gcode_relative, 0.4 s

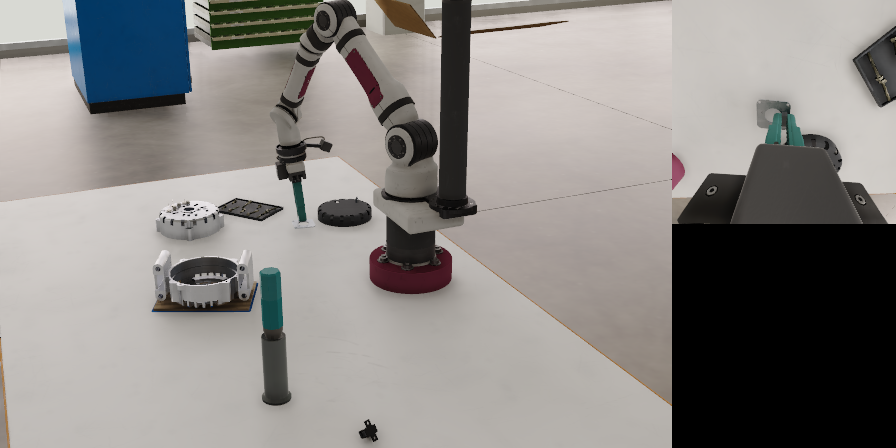R 122 -336 801, -11 2 -99, -16 -99 0, 7. Camera 748 1583 1561, -32 -87 -36, -93 36 -2

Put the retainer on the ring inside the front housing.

G91 G1 X61.5 Y12.4 Z11.2 A0.2 B-0.4 C12.6 S0.0
